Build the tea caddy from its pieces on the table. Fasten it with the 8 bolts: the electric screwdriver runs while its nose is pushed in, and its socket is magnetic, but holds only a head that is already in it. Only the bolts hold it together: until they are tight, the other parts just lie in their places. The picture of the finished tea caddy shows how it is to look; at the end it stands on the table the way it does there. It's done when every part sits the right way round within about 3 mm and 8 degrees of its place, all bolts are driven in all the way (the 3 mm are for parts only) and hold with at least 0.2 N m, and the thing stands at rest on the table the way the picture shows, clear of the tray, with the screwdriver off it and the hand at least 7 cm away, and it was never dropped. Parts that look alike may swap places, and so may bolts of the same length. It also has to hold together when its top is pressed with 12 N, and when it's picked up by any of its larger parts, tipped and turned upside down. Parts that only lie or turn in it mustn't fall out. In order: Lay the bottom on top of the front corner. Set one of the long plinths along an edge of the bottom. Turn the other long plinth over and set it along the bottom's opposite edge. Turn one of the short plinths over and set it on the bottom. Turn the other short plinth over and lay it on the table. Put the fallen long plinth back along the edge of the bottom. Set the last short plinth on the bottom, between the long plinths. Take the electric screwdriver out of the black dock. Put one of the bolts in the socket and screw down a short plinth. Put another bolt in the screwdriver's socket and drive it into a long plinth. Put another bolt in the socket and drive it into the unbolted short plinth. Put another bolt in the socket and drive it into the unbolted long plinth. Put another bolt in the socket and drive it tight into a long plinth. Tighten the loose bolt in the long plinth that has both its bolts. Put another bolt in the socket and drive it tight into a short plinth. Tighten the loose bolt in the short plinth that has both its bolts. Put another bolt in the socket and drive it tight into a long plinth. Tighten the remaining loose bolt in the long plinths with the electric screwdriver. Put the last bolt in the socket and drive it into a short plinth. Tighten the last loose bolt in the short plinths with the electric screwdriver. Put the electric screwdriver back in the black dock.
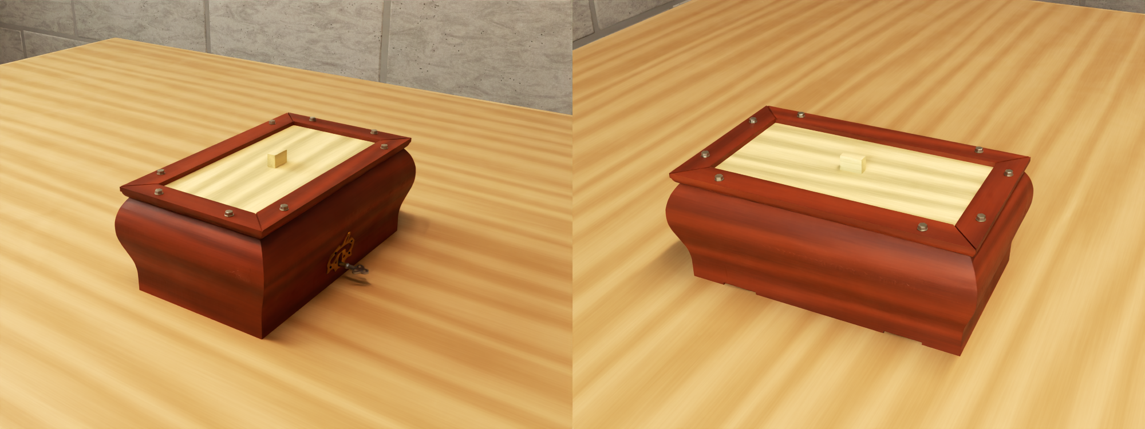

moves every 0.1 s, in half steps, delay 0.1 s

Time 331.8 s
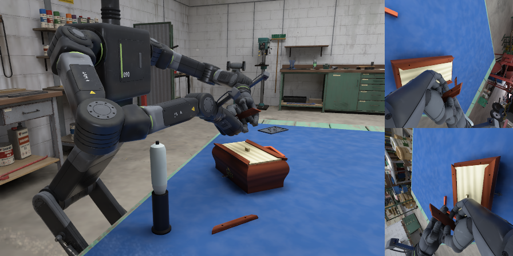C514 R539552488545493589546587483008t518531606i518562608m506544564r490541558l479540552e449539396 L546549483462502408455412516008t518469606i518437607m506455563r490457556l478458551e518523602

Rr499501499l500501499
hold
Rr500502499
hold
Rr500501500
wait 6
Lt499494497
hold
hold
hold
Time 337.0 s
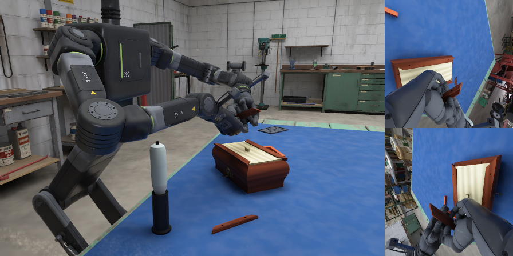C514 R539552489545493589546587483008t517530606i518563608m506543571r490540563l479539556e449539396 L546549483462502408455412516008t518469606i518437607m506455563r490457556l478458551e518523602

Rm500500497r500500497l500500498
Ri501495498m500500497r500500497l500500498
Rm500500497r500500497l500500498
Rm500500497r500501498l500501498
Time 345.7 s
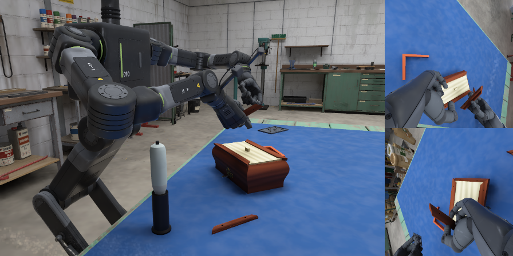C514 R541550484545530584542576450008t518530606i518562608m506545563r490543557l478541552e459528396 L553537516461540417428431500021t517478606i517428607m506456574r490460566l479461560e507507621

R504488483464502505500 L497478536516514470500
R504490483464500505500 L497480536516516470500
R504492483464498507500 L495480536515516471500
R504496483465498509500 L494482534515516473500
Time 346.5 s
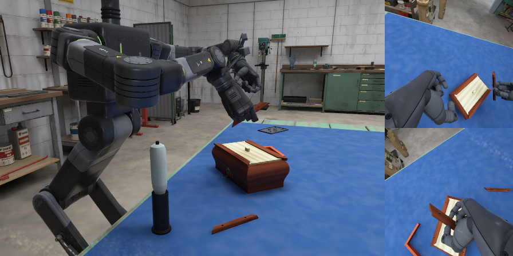C514 R544551476539571559536547419008t518530606i518562608m506545563r490543557l478541552e472513402 L551531530467572439407464508021t517478606i517428607m506456574r490460566l479461560e499501629

R508500486466498511500 L495492532514522475500
R507500485466498511500 L495492532514522475500
R506504483466496513500 L495492532514522475500
R510506481468496517500 L493494533514522475500
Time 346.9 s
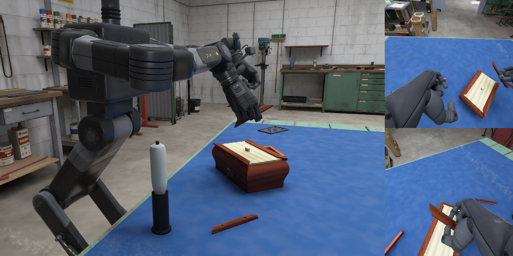C514 R545552472531586540535529411008t518530606i518562608m506545563r490543557l478541552e478507408 L551530537472582451404479520021t517478606i517428607m506456574r490460566l479461560e494499632

R512512480469496518500 L493498533515524477500
R513516478472496522500e527476537 L495498532516524479500
R512520476474496523500 L497498531516524479500
R513522472475496525500 L496498529516526479500
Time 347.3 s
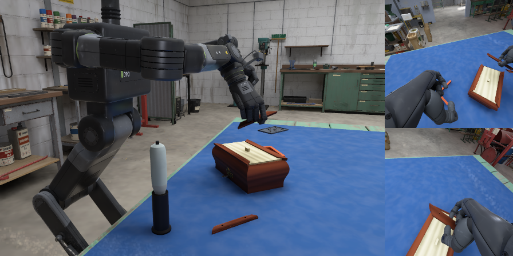C514 R547556467517596522535515408008t518530606i518562608m506545563r490543557l478541552e484503415 L550530544479591464406492534021t517478606i517428607m506456574r490460566l479461560e489497634

R512528470479494523500 L495498532516526481500
R512536465484496519500 L494498530514522482500
R515550460491498516500 L496498523511516485500
R515558456498498511500 L496498512507512491500
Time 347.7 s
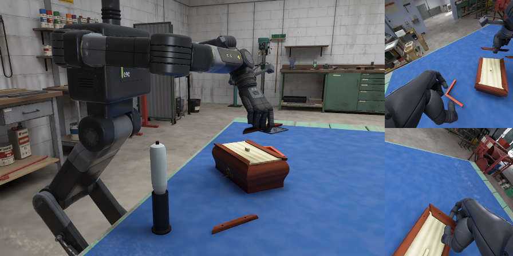C514 R550563460501600509536508407008t518530606i518562608m506545563r490543557l478541552e486504420 L549531551487596477413500549021t517478606i517428607m506456574r490460566l479461560e485496636

R516558458503500507500 L498498505
R514550465506500504500 L498498501502502499500
R508536477e497514497
R503522486504500499500
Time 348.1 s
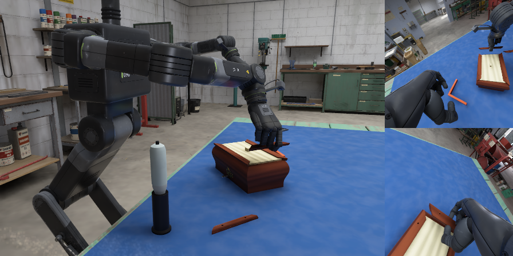C514 R553574453495599511536512408008t518530606i518562608m506545563r490543557l478541552e485509420 L549531552488597480415500552021t517478606i517428607m506456574r490460566l479461560e485496636

hold
R499500496
hold
hold
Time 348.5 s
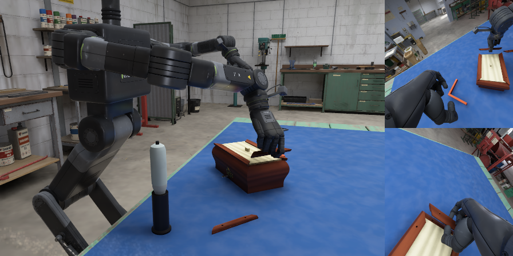C514 R553576451496599512536513408008t518530606i518562608m506545563r490543557l478541552e485510419 L549531552488597480415500552021t517478606i517428607m506456574r490460566l479461560e485496636

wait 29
R497498499501500502500
R496502501504500505500
R494506502509500507500
R493512505512500510500
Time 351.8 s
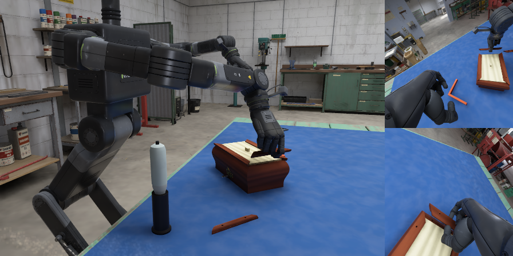C514 R553576452494599514536515408008t518530606i518562608m506545563r490543557l478541552e485510419 L549531552488597480415500552021t517478606i517428607m506456574r490460566l479461560e485496636

R493514505513498512500
R495514504510498509500
R496512501506500504500
hold
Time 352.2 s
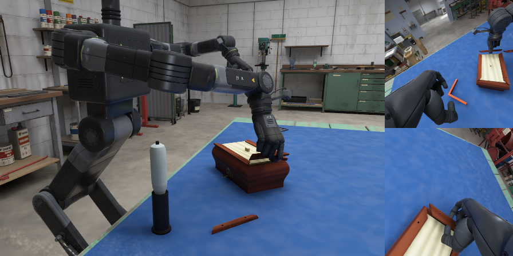C514 R552579453487597521535524410008t518530606i518562608m506545563r490543557l478541552e485512420 L549531552488597480415500552021t517478606i517428607m506456574r490460566l479461560e485496636

R496500500
hold
hold
hold
